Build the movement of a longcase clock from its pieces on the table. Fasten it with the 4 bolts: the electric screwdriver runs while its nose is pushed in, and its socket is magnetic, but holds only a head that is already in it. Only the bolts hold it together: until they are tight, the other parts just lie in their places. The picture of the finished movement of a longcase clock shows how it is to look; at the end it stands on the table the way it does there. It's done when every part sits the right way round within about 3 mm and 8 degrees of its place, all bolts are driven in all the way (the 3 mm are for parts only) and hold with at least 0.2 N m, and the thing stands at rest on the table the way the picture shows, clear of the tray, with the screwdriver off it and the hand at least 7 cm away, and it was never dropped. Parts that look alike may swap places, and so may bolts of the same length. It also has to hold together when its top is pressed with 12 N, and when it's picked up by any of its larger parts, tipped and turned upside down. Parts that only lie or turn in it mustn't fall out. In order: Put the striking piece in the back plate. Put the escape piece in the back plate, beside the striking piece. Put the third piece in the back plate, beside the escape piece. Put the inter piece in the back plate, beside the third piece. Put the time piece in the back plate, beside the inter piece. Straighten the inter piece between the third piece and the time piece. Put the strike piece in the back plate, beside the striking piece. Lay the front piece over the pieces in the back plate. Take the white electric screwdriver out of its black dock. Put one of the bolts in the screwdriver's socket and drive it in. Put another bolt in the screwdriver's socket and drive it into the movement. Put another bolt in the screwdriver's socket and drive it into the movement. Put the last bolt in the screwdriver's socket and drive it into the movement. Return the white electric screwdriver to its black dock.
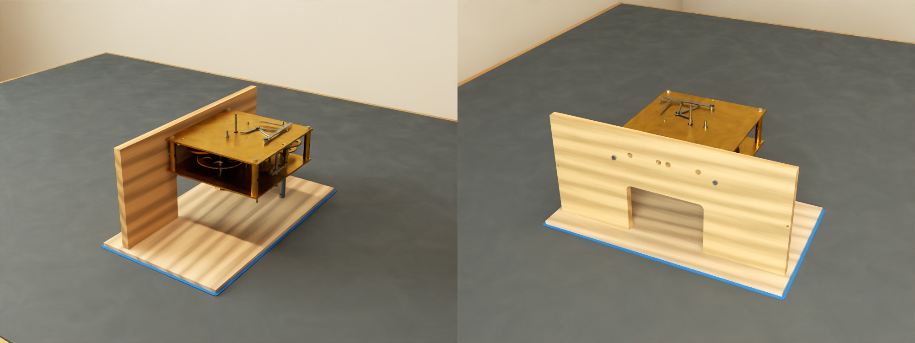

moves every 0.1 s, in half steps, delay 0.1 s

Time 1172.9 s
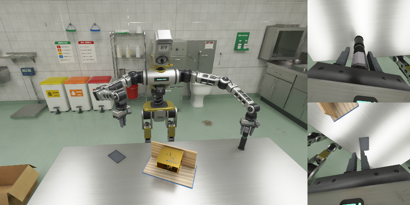C527 R449658474500600500445500417012e401622524 L670694499500600499403500524052e637613558

L498472501
L498452501
L497434499
L499426498
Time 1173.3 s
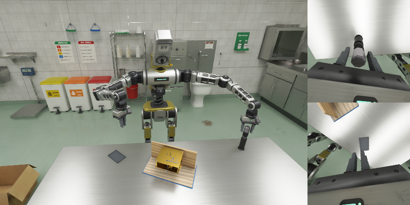C527 R449658474500600500445500417012e401622524 L669686499500600498403500524052e638611561

L500428500
L501440502
L502458499
L501476497
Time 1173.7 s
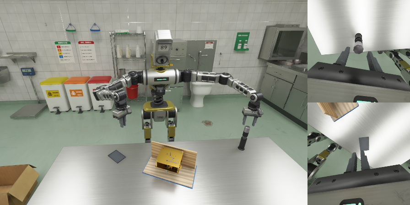C527 R449658474500600500445500417012e401622524 L669671499500600498403500524052e639607564

L499490498
L500498500
hold
hold
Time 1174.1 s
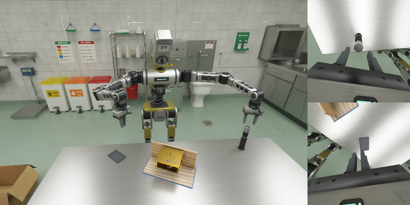C527 R449658474500600500445500417012e401622524 L669669498500600498403500524052e639606564

hold
hold
hold
hold
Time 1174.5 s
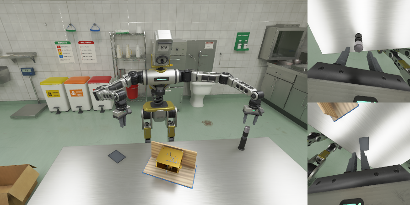C527 R449658474500600500445500417012e401622524 L669669498500600499403500524052e639606564

hold
hold
hold
hold
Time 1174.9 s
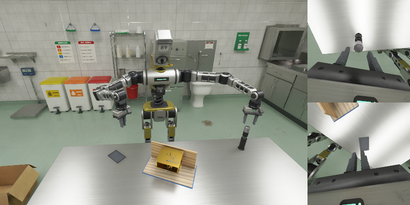C527 R449658474500600500445500417012e401622524 L669669498500600499403500524052e639606564

done
